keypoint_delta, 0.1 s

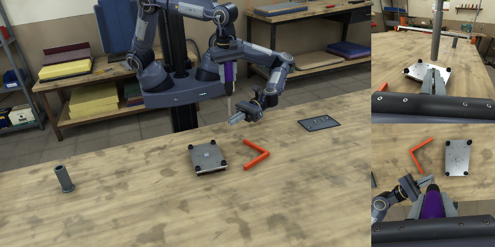R 111 383 959, 0 100 0, -97 0 -23, 32. L 117 571 963, -83 13 -55, -55 -1 83, 3. Base. Camera 688, -6 50 86, 99 12 0

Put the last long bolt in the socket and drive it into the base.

R499512501470501493532501508 L500500500502500496497500504 B500500500
